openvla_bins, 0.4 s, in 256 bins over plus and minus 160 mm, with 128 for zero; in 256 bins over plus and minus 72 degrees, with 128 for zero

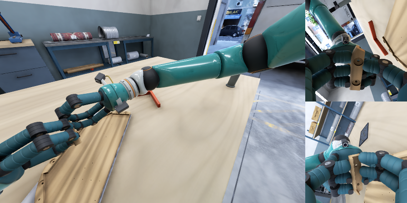R -189 44 216, -75 49 -44, -24 42 88, 10, tips 0 -15 130, 12 11 131, -12 12 131. L -160 64 216, 65 -36 66, -44 53 73, 12, tips 0 16 129, 12 -13 130, -12 -14 131. Base. Head -46 36. Camera 291, 0 -81 -59

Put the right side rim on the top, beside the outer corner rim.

128 128 128 128 128 128 39 128 123 128 128 134 129 128 134 129 128 128 128 128 128 128 0 128 128 129 128 128 128 128 128 128 128 128 128 128 128
